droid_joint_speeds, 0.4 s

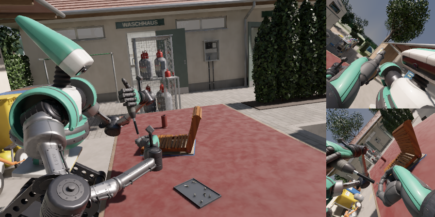R joints 41 57 -54 115 146 -44 -5, 352 -2 141, -66 75 -5, 75 66 -1, 0, tips 18 41 106, 19 53 107, 7 45 62, -10 43 56, -22 41 51. L joints 39 31 -25 123 140 -72 22, 270 16 339, -93 -37 3, -36 89 -29, 0, tips 67 -95 79, 22 -48 82, 5 -45 80, -11 -40 77, -29 -46 77. Torso joints 177. Base. Camera 361 -936 481, 11 97 -22, 99 -14 -9

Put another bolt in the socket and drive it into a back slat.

[-0.81, 0.06, 0.58, 0.41, -0.17, 0.64, -0.16, 1.00, 0.000, 0.000, 0.000, 0.000, 0.000, 0.000, 0.000, 0.000, 0.000, 0.000, 0.000, 0.000, 0.000, 0.000, 0.000, 0.00, 0.00, 0.00, 0.00, 0.00, 0.00, 0.00, 1.00, 0.000, 0.000, 0.000, 0.000, 0.000, 0.000, 0.000, 0.000, 0.000, 0.000, 0.000, 0.000, 0.000, 0.000, 0.000, 0.000, 0.000, 0.000, 0.000]
